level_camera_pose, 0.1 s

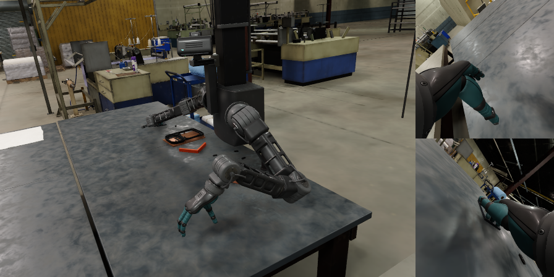R -445 786 2315, 18 87 46, -7 -45 89, 0, tips 65 96 80, 23 81 104, 5 85 110, -13 78 105. L -80 645 871, 0 100 0, 95 0 31, 96, tips 15 12 123, 21 -106 124, 4 -106 125, -13 -107 122. Base. Camera 772, -3 36 93, 100 8 0
R389696829518587546493455589000t500500500i500500500m500500500r500500500 L480661468500600500595500531096t500500500i500500500m500500500r500500500 B500500500

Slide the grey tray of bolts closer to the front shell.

R389700825518588544493456590000t501500500i500499501m500487497 L480662468
